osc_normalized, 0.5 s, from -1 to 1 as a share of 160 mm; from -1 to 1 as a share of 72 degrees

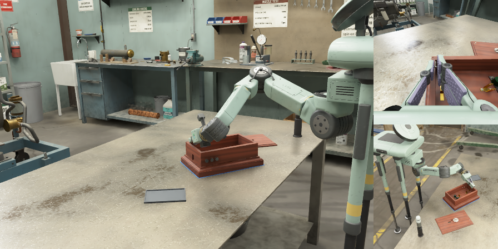R 758 100 885, 76 -50 -42, -56 -83 -2, 6. Base. Camera -55 1309 1359, 55 -79 -27, -82 -57 -3

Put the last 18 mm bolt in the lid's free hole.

[-0.187, -0.488, 0.163, 0.306, 0.029, -0.128, 0.99, 0.000, 0.000, 0.000]
